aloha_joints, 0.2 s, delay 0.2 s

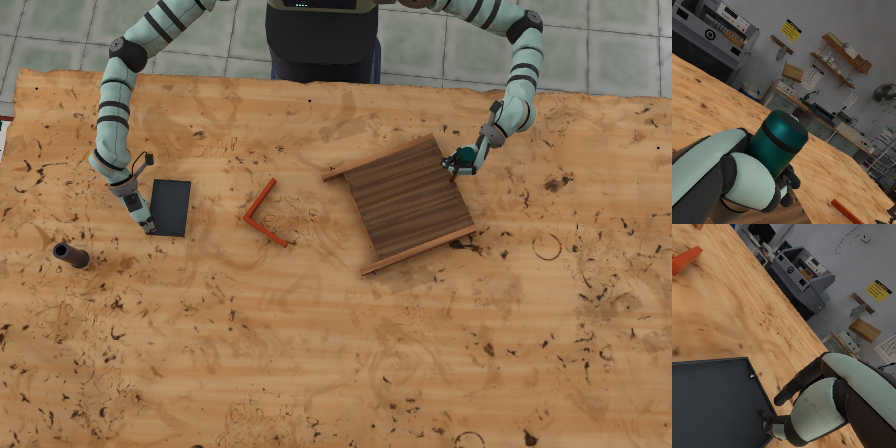R joints 66 66 -26 67 103 -62 -6, 728 -388 28, 19 9 -98, 89 41 21, 6, tips 13 26 104, 13 52 105, 5 37 62. L joints 24 75 12 103 -67 45 -151, 585 313 175, 13 -98 -17, -99 -14 9, 0, tips 12 -46 98, 18 -39 102, 4 -30 97. Torso joints 84. Base. Camera 1075 80 1466, -25 -1 -97, -5 100 1
[0.410, 1.305, 0.205, 1.801, -1.166, 0.785, -2.627, 0.00, 0.012, -0.046, 0.098, 0.018, -0.039, 0.102, 0.004, -0.030, 0.097, 1.147, 1.151, -0.461, 1.162, 1.804, -1.075, -0.104, 0.07, 0.013, 0.026, 0.104, 0.013, 0.052, 0.105, 0.005, 0.037, 0.062, 0.084, 0.000, 0.000, 0.000]

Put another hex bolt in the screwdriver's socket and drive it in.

[0.409, 1.303, 0.205, 1.801, -1.165, 0.785, -2.627, 0.00, 0.017, -0.055, 0.094, 0.016, -0.031, 0.098, 0.004, -0.027, 0.095, 1.196, 1.134, -0.505, 1.111, 1.804, -1.153, -0.075, 0.07, 0.013, 0.026, 0.104, 0.013, 0.052, 0.105, 0.005, 0.036, 0.062, 0.084, 0.000, 0.000, 0.000]
